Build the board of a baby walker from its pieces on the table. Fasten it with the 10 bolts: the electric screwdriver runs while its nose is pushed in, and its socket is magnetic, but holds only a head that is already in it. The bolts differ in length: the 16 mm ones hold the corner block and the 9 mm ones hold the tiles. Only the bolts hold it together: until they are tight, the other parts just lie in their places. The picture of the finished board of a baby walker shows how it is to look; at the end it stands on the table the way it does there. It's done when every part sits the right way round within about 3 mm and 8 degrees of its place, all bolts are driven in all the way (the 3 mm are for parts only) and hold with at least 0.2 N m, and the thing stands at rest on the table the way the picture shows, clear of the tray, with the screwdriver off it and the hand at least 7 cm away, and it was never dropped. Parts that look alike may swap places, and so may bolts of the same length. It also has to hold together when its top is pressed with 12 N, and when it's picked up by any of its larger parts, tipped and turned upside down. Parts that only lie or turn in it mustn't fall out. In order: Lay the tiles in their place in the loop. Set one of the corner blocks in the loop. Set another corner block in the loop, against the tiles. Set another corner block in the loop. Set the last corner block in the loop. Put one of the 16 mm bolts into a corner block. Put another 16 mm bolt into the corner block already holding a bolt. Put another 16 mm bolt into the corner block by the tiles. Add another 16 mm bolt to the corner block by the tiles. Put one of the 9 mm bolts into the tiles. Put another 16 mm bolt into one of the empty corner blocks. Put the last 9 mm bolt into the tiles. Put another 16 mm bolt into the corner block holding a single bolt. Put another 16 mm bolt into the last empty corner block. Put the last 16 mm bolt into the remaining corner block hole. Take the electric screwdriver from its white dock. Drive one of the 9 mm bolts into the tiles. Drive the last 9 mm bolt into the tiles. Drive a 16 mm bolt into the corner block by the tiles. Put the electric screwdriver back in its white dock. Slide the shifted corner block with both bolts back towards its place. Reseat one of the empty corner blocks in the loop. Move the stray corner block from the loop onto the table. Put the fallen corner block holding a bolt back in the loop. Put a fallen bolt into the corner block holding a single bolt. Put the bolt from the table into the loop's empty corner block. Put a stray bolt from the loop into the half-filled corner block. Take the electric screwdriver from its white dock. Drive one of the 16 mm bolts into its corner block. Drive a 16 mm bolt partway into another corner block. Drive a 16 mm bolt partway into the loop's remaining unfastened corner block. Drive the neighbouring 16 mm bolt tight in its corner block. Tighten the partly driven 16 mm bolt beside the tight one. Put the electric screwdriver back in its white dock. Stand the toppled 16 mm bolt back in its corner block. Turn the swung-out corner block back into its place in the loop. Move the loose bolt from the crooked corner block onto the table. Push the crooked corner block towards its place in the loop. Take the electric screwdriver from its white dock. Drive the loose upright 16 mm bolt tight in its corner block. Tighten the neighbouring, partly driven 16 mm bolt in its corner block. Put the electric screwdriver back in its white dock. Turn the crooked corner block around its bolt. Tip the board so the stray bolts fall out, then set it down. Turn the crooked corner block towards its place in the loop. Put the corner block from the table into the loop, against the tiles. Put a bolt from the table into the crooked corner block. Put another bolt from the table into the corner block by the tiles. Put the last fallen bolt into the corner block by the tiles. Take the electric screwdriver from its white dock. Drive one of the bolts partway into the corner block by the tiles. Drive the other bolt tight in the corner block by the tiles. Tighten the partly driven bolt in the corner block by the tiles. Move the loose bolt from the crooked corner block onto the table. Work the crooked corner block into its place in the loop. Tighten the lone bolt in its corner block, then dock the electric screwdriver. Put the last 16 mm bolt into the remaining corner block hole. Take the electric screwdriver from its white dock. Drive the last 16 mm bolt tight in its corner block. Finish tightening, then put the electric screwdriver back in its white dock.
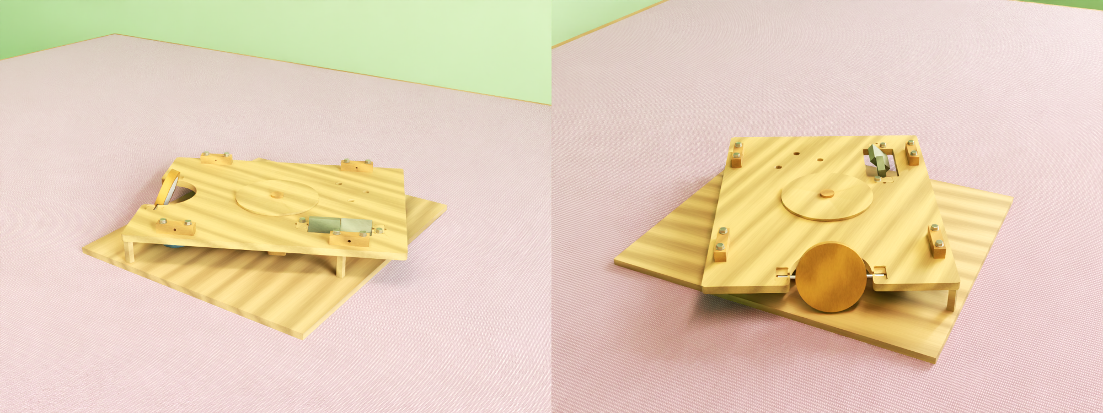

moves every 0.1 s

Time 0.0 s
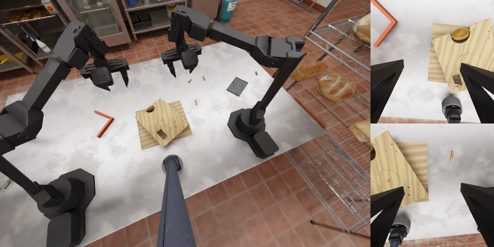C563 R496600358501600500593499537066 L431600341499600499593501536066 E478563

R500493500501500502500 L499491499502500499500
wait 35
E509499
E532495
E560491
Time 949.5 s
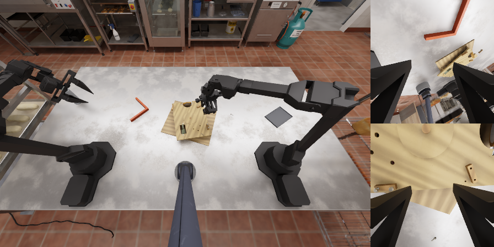C560 R522644348491599510482488598048 L383620348562578501556454569048 E500560

R495491515500523505500 L512501503510519515500
R495491515500523505500 L512502505510519514500
R495491515500523505500 L512504508510519513500
R495492514500523505500 L512505510510520512500
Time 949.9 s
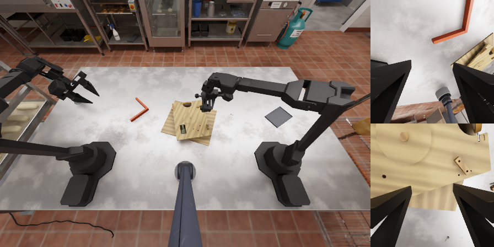C560 R521644352491599511509490599048 L388623349550586495575459552048 E500560

R495492515500523505500 L513506512511520512500
R496491515500523505500 L514506514511520511500
R496491515500523505500 L516506515511520511500
R497491515500523505500 L517506516511520510500
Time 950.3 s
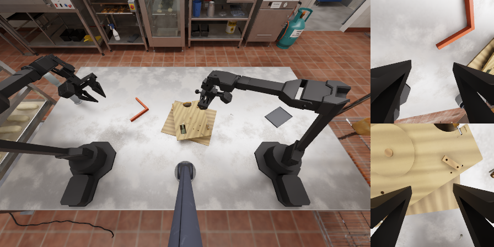C560 R521643355490599512535492593048 L392627352538592494589465529048 E500560

R496492514500523505500 L519505517512520509500
R496492514500522505500 L520505518512521509500
R497491513500521505500 L521504518512521509500
R497491513500519505500 L521504518512521508500
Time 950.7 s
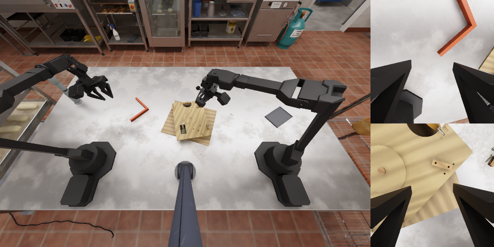C560 R520643358489599513558495581048 L399630356528596496596472504048 E500560

R497491514501519505500 L522503518512520507500
R496493514501518505500 L523503518513520507500
R496495513501517505500 L525502517513520507500
R496498512501515504500 L528500517513521506500
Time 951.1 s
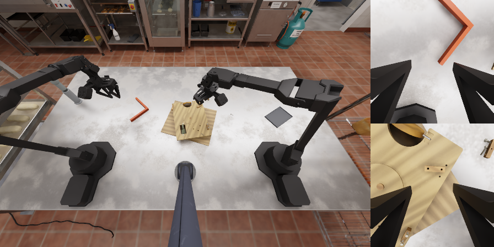C560 R520644361489598515573498568048 L406632360520598502596481480048 E500560

R498506510500513503500 L529500516513521506500
R499512507500510503500 L530499515513521506500
R499514505 L531499513513521505500
R500513502 L532498512512521504500
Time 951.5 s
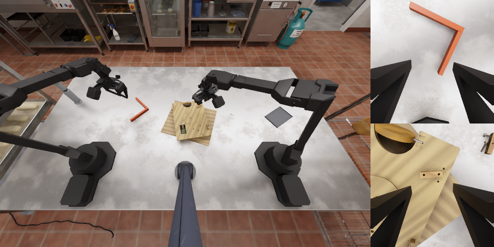C560 R520648363489598515580500560048 L415634363515598509589491456048 E500560

R500508501500502501500 L530498511512520504500
L527497510511517503500
L522496508509513502500
R499498501501500501500 L516495506507509501500
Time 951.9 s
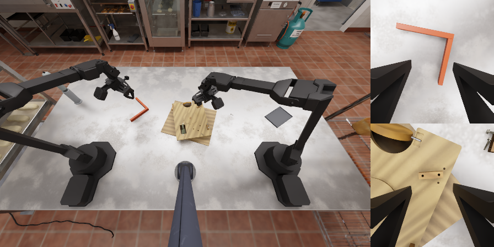C560 R520650363489598515581500559048 L423635364513598515580499440048 E500560

hold
L506494505
hold
hold
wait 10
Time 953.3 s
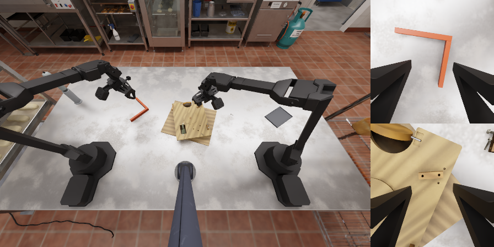C560 R520651363489598515581500559048 L424635365513598516579500438048 E500560

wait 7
R499496502501500501503
R497496503500500500500
R495495505499500500495
R492497508496500499500
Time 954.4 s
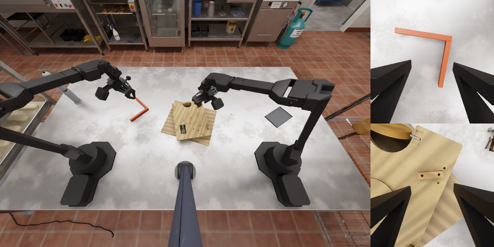C560 R520651363490599514581500559046 L424635365513598516579500438048 E500560

R490499512494500497500
R491504512493500496500
R493508511494500497500
R495509507496500498500
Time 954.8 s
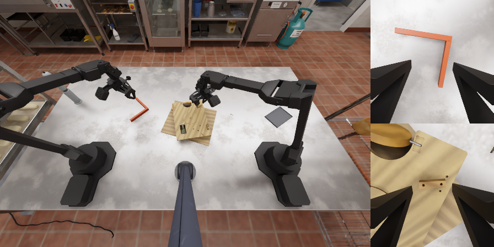C560 R519655365495600506580500559046 L424635365513598517579500438048 E500560

R498509504498500499460
R499506502499500500460
R498501502500500501460
R498498502
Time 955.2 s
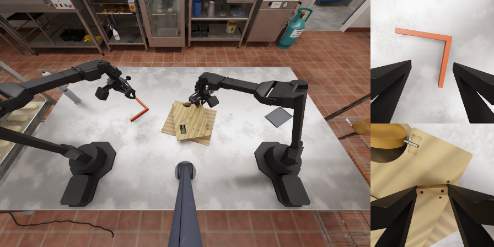C560 R519658366498600503580500559033 L424635365513598517579500438048 E500560

hold
hold
hold
hold
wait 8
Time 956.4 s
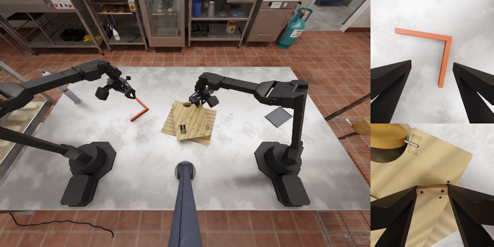C560 R519658366498600503580500559033 L424635365513598517579500438048 E500560

R497491503501500502500
R496476504503500503500
R495462505504498504500
R496451505504494504500
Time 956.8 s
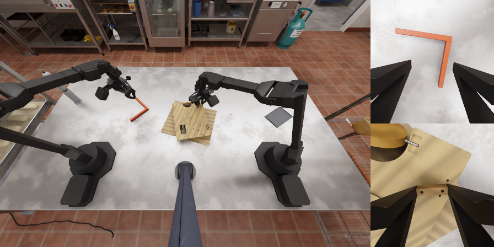C560 R519656366498600503580500560033 L424635365513598517578500438048 E500560

R497446505505489504500
R499452505505484504500
R501463505504481503500
R502473504504479502500
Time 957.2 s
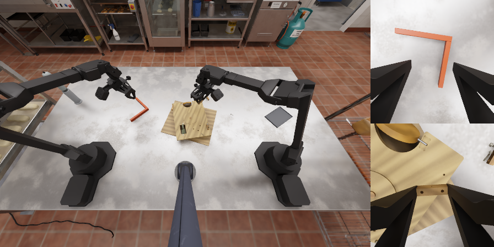C560 R519648366498600504567499574033 L424635365513598517578500438048 E500560

R502478504503479502500
R501479505504480502500
R501479505504480502500
R501479505504481502500
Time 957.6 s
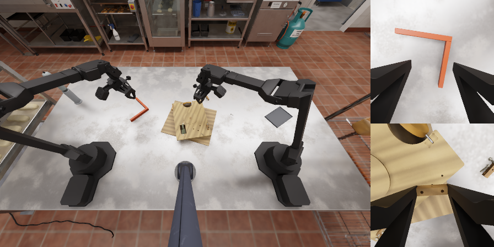C560 R520648366498600504547498588033 L424635365513598517578500438048 E500560

R501479505504481503500
R500479505504481503500
R501479504504481503500
R501480504504481502500
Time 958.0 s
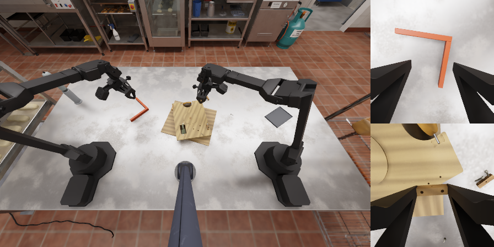C560 R521647367498600504526497597033 L424635365513598517578500438048 E500560

R501480503504482502500
R502481503504482502500
R502481503504482502500
R502482504504482502500
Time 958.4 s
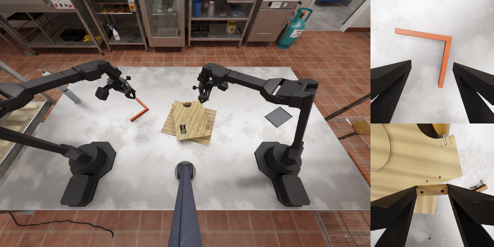C560 R521647367498600505504496600033 L424635365513598517578500438048 E500560

R502488504503483502500
R502498504502484501500
R502507503501486500500
R501514502501489500500
